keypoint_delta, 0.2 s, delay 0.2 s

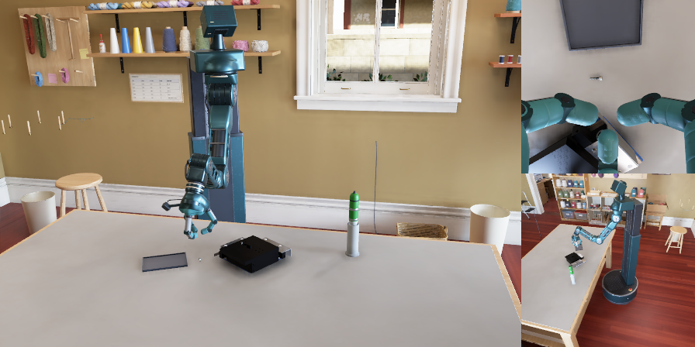R -229 695 1509, 3 99 10, 37 -10 93, 20, tips 0 -19 137, 16 9 136, -15 9 136. Base. Camera 1548, -1 30 95, 100 3 0

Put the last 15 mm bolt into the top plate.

R497508503496500493516501492t500500500i500501500m500501500
